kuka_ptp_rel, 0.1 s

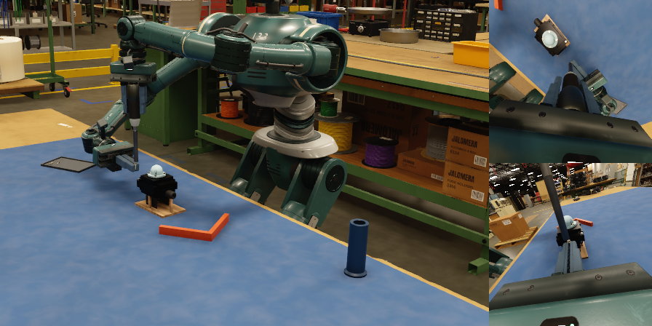R joints 45 38 -67 76 -31 58 -104, 464 -48 846, -7 99 -13, 100 8 0, 2. L joints 97 6 -85 79 -85 97 114, 459 -39 1007, 0 1 -100, 64 -77 -1, 34. Torso joints 363. Base. Camera 1268 1432 1377, -60 -74 -30, -78 62 2

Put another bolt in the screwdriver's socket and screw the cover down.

R: PTP_REL {A1 0.07, A2 0.08, A3 0.00, A4 0.18, A5 -0.01, A6 -0.08, A7 0.14}
R: GRIP(0.0)
L: PTP_REL {A1 -0.14, A2 -0.06, A3 -0.11, A4 -0.13, A5 -0.14, A6 -0.16, A7 -0.10}
L: GRIP(0.2)
